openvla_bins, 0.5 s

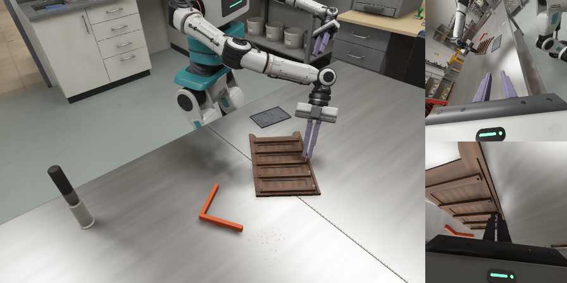R 320 43 948, -18 98 9, 91 20 -35, 6. L 516 -437 1368, -39 86 -34, -48 13 87, 27. Base. Camera 703, -8 -77 -64

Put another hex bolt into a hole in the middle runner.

127 130 128 128 128 128 0 128 128 128 128 128 128 54 128 128 128
